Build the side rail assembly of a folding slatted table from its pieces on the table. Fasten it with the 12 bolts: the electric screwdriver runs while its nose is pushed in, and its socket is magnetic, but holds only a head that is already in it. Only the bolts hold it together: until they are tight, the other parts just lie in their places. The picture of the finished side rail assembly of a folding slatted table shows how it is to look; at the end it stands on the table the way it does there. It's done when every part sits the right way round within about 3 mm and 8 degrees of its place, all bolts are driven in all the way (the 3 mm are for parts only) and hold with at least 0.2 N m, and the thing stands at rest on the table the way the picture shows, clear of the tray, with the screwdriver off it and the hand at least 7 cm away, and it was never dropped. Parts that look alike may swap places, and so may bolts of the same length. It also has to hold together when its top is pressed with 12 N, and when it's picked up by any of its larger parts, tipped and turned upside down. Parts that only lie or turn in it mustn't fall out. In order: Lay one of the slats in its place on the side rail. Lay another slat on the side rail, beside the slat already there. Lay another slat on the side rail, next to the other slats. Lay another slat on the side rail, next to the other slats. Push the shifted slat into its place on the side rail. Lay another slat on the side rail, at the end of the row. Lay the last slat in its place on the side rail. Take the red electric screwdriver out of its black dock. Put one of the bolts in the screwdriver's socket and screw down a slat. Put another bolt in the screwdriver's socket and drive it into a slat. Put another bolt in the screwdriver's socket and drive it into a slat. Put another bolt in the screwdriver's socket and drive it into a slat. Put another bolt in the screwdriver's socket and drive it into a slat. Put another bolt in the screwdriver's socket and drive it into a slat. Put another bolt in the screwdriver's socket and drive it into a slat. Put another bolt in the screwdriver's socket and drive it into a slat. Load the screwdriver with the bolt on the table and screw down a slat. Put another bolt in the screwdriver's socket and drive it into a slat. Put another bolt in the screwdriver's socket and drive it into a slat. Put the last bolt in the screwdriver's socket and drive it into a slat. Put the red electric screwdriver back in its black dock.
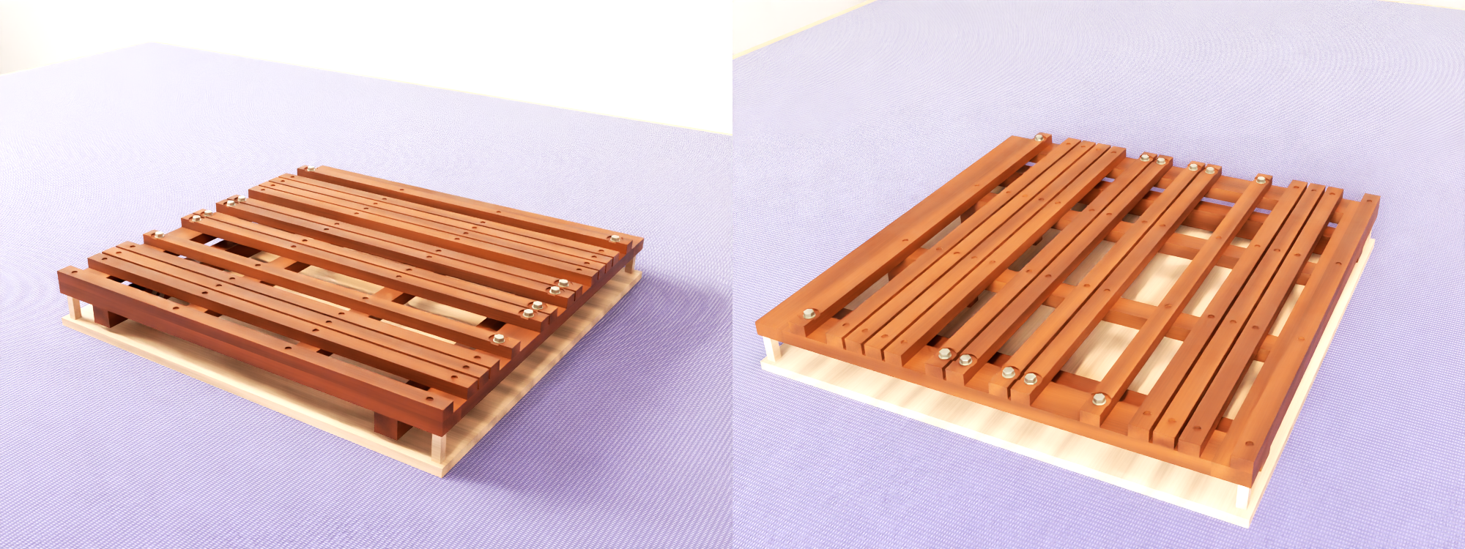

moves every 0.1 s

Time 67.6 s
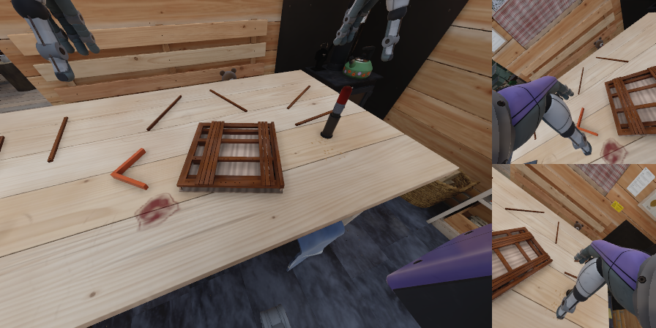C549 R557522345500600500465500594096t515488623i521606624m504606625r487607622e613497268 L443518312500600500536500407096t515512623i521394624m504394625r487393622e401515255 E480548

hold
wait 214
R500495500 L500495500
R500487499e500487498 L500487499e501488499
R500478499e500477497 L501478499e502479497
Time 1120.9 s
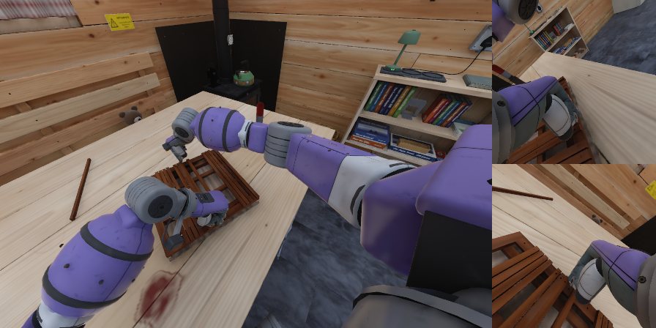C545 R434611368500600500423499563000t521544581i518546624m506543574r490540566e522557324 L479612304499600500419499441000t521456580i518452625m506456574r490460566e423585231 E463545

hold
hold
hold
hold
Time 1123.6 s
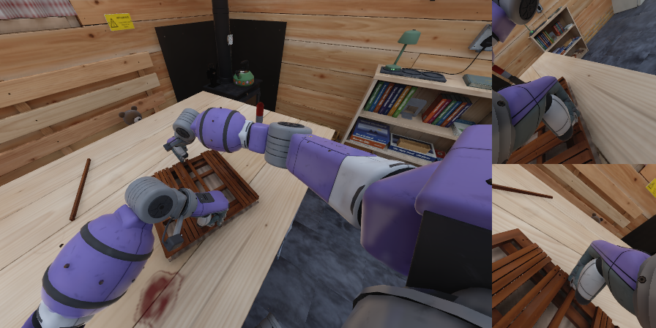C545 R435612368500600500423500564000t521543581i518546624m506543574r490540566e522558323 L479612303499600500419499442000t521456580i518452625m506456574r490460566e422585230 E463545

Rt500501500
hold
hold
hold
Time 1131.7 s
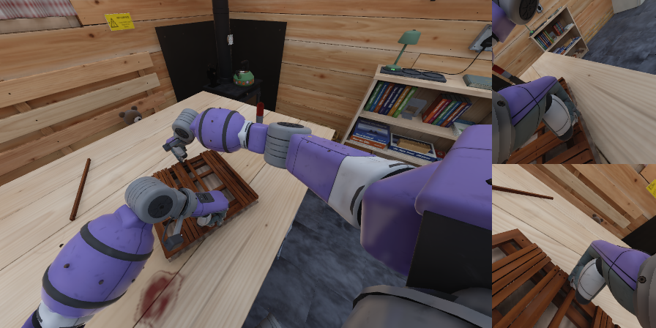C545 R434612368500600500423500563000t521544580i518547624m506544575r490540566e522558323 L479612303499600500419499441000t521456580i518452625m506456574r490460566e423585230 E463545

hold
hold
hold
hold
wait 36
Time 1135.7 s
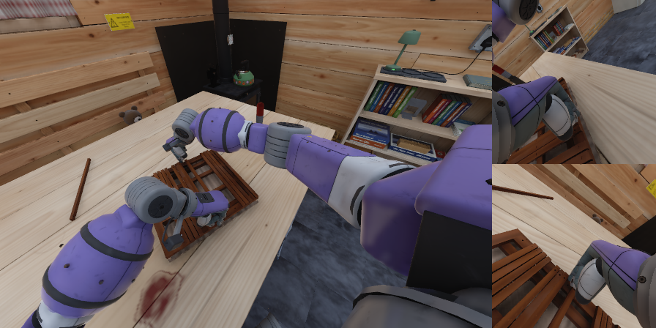C545 R434612368500600500423500563000t521544580i518547624m506544575r490540566e522558323 L479612303499600500419499441000t521456580i518452625m506456574r490460566e423585230 E463545

hold
hold
hold
hold
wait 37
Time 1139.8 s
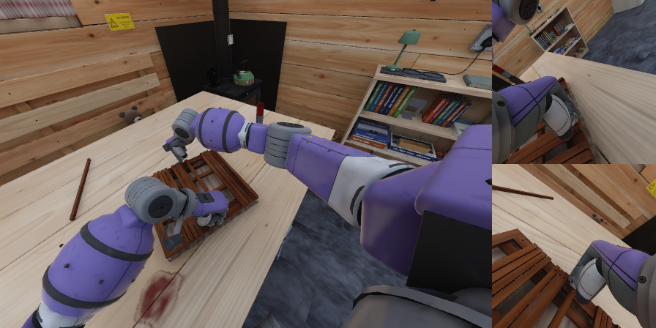C545 R434612368500600500423500563000t521544580i518547624m506544575r490540566e522558323 L479612303499600500419499441000t521456580i518452625m506456574r490460566e423585230 E463545

hold
hold
hold
hold
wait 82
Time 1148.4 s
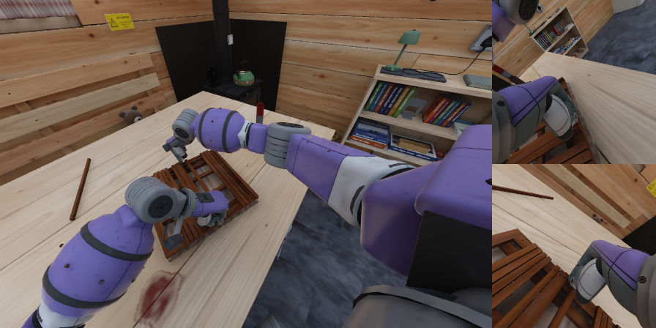C545 R434612368500600500423500563000t521544580i518547624m506543575r490540566e522558323 L479612303499600500419499441000t521456580i518452625m506456574r490460566e423585230 E463545

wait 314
R499500501
R499500502 L501501498
R498500503 L502501497
R497500504 L503501496
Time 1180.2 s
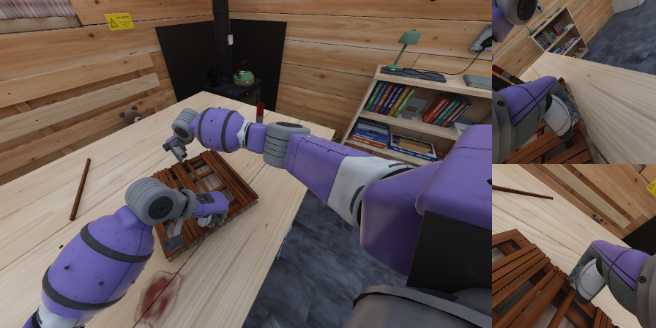C545 R434612369500600500423500563000t521544580i518547624m506544575r490540566e521557323 L479613303499600500419499441000t521456580i518452625m506456574r490460566e423585230 E463545

R497500504 L503500496
R497500503 L502500497
R498500503 L502500498
R499500503 L501500498
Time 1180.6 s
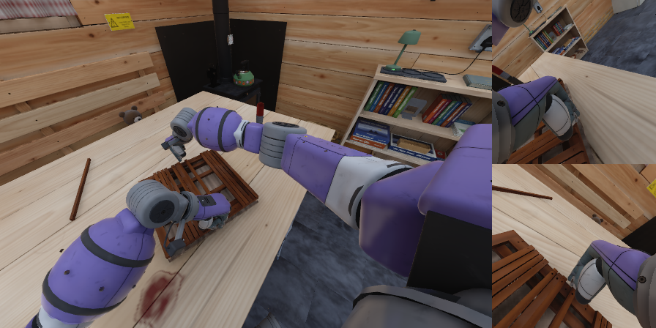C545 R432612370500600500423500563000t521544580i518547624m506543575r490540566e519557323 L480613301499600500419499441000t521456580i518452625m506456574r490460566e423586229 E463545

R500501502 L501500499
hold
hold
L500500500
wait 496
R498501499
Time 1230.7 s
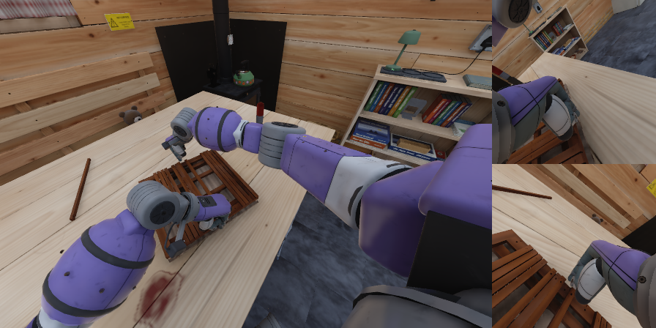C545 R432613370500600500423500563000t521544580i518547624m506543575r490540566e518557322 L480613301499600500419499441000t521456580i518452625m506456574r490460566e423586229 E463545

R496501498
R495501497 L499501500
R496501497 L498500501
R497501496
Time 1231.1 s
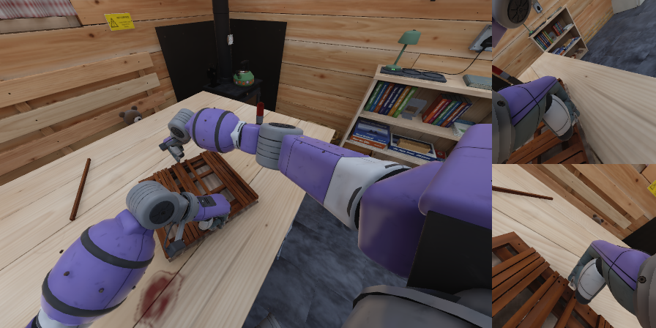C545 R431613369500600500423500563000t521544580i518547624m506543575r490540566e517557322 L480613301499600500419499441000t521456580i518452625m506456574r490460566e423586229 E463545

R498501497 L499500501
R499500497
R500500498 L499500501
R501500498
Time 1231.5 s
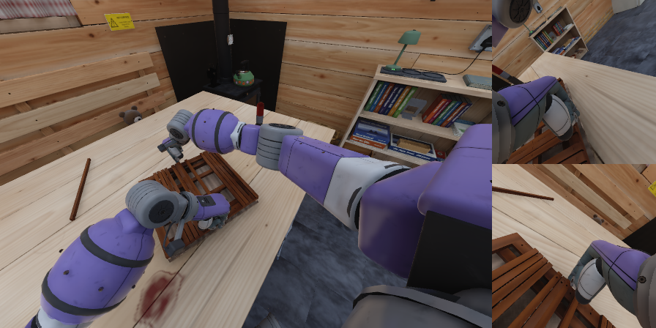C545 R430613368500600500423500563000t521544580i518547624m506543575r490540566e517557322 L480613302499600500419499441000t521456580i518452625m506456574r490460566e423586229 E463545

R501500498 L499500501
R502500498 L500500501
R502500498 L500500501
R501501498 L499500501
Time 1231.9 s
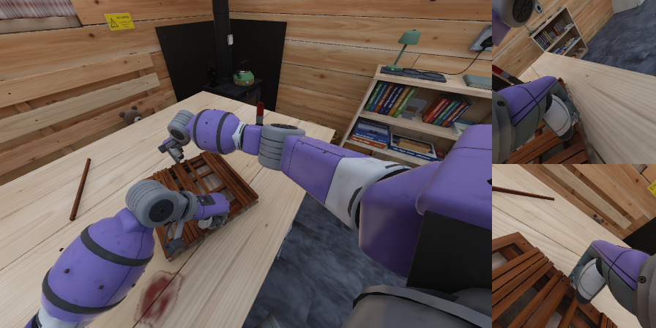C545 R431613367500600500423500563000t521544580i518547624m506544575r490540566e518558322 L479613302499600500419499441000t521456580i518452625m506456574r490460566e423586229 E463545

R500501498 L499500501
L499500502
R501500499
R502500498 L499500501
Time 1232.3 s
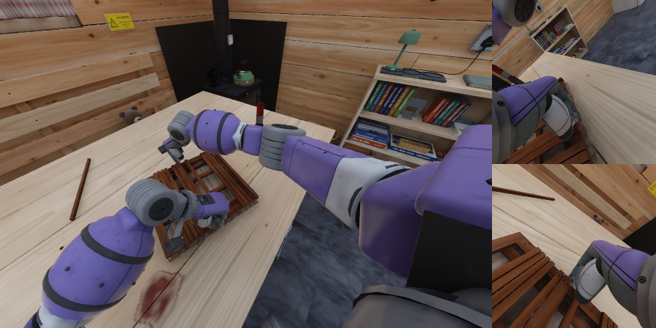C545 R431613367500600500423500563000t521544580i518547624m506544575r490540566e519558322 L479613303499600500419499442000t521456580i518452625m506456574r490460566e423586230 E463545

L499500501
R501501498 L499501501
hold
hold
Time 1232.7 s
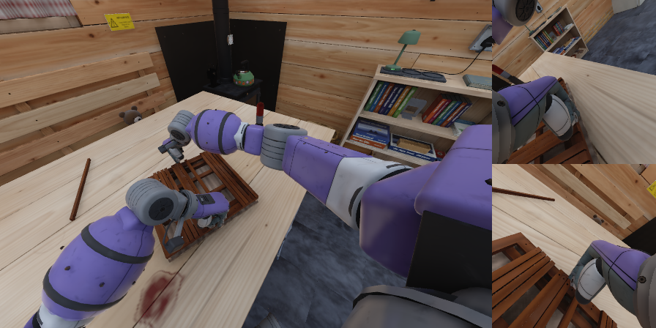C545 R431612366500600500423500563000t521544580i518547624m506544575r490540566e519558322 L479613303499600500419499442000t521456580i518452625m506456574r490460566e423586230 E463545

hold
hold
hold
hold
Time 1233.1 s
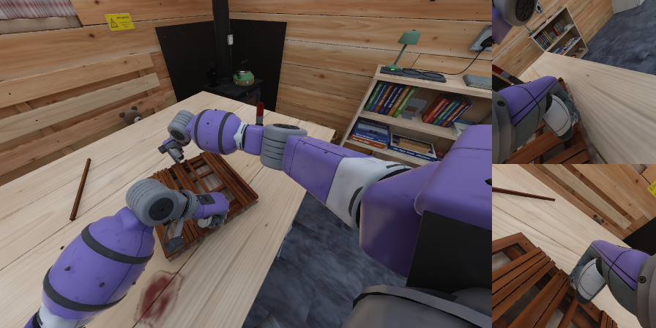C545 R431613366500600500423500563000t521544580i518547624m506544575r490540566e519558322 L479613303499600500419499442000t521456580i518453624m506456574r490460566e423586230 E463545

hold
L499500501
hold
hold
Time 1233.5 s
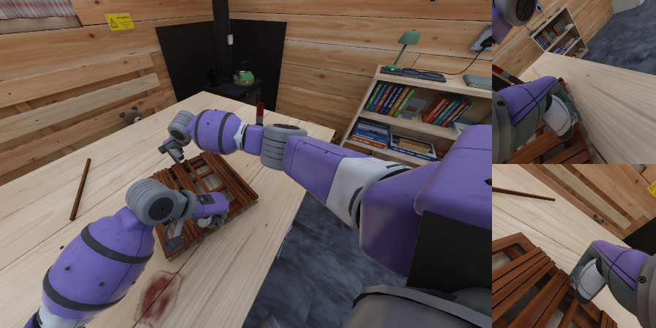C545 R431612366500600500423500563000t521544580i518547624m506544575r490540566e519558322 L479613303499600500419499442000t521456580i518453624m506456574r490460566e423586230 E463545

hold
hold
hold
hold
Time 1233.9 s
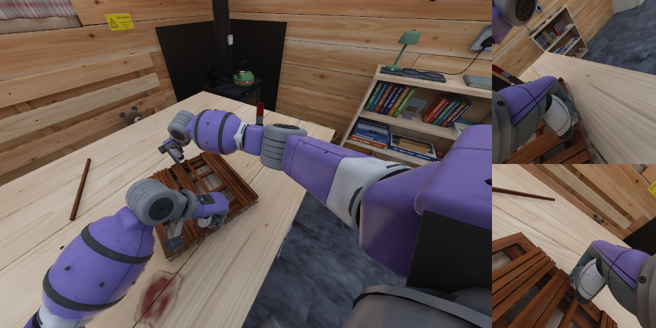C545 R431613366500600500423500563000t521544580i518547624m506544575r490540566e519558322 L479613303499600500419499441000t521456580i518452624m506456574r490460566e423586230 E463545

L499499501
R501501501
R501500501 L499498502
L500498502
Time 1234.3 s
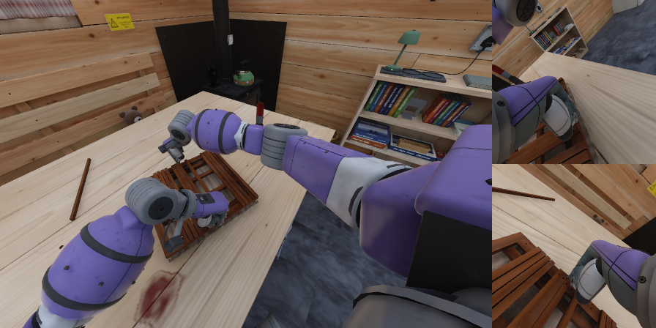C545 R432612366500600500423500563000t521544580i518547624m506544575r490540566e519558323 L479612303499600500419499441000t521456580i518452624m506456574r490460566e423585230 E463545

R501500501 L500498502
R501499501 L500498501
R501498501 L501498501
hold
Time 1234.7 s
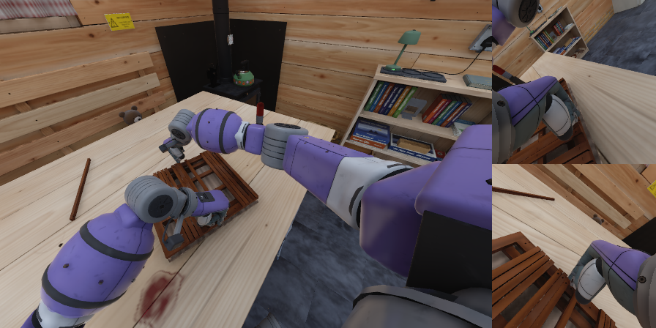C545 R432612367500600500423500563000t521544580i518547624m506544575r490540566e520558323 L479611304499600500419499441000t521456580i518452625m506456574r490460566e423585231 E463545

hold
R500499500
hold
hold
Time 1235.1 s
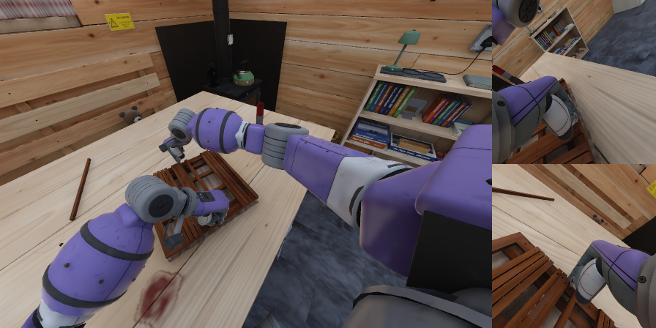C545 R432612367500600500423500563000t521544580i518547624m506544575r490540566e520558323 L479611303499600500419499441000t521456580i518452625m506456574r490460566e423585231 E463545

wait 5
Li499500500
hold
Ri499502501
hold
hold
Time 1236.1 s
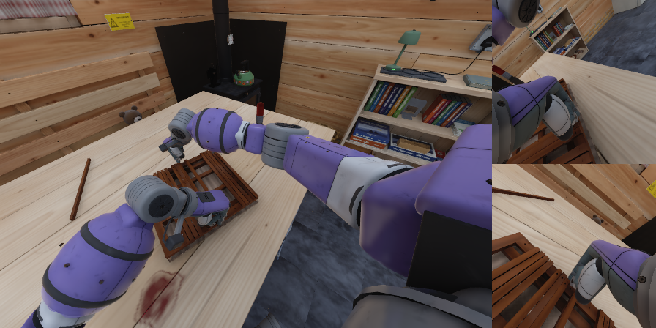C545 R432612367500600500423500563000t521544580i517548625m506544575r490540566e520558323 L479611303499600500419499441000t521456580i517452625m506456574r490460566e423585231 E463545

Ri500499500
Ri500499500
hold
hold
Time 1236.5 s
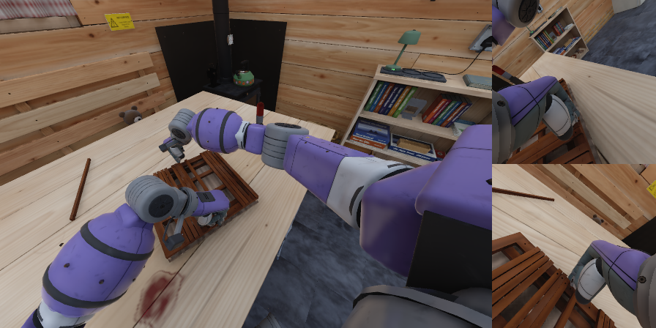C545 R432612367500600500423500563000t521544580i517548625m506544575r490540566e520558323 L479611303499600500419499441000t521456580i517452625m506456574r490460566e423585231 E463545

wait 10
Li500499500
hold
hold
hold
Li500498501
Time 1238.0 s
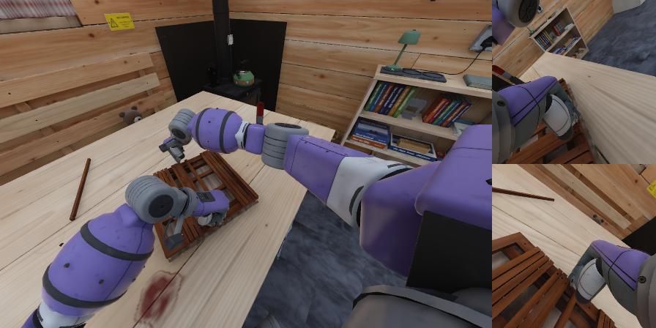C545 R432612367500600500423500563000t521544580i517548625m506544575r490540566e520558323 L479611303499600500419499441000t521456580i518454624m506456574r490460566e423585231 E463545

hold
hold
Li499498501
hold
hold
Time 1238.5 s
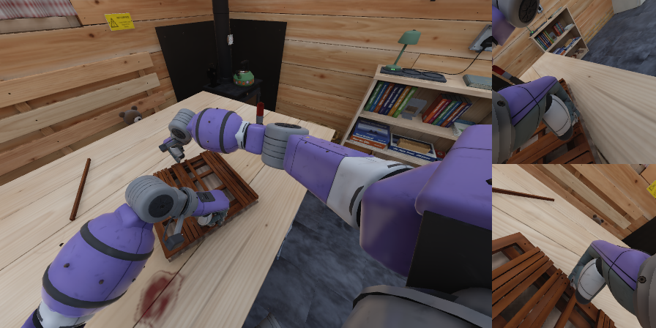C545 R432612367500600500423500563000t521544580i517548625m506544575r490540566e520558323 L479611303499600500419499441000t521456580i517452625m506456574r490460566e423585231 E463545

hold
hold
Li500502499
Li500501500
Li500502500
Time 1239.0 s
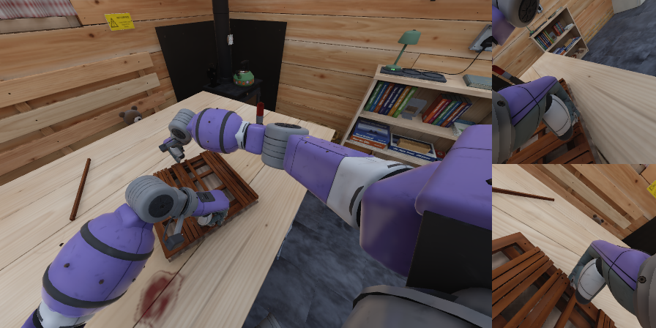C545 R432612367500600500423500563000t521544580i517548625m506544575r490540566e520558323 L479611303499600500419499441000t521456580i517453624m506456574r490460566e423585231 E463545

hold
Li500499500
hold
hold
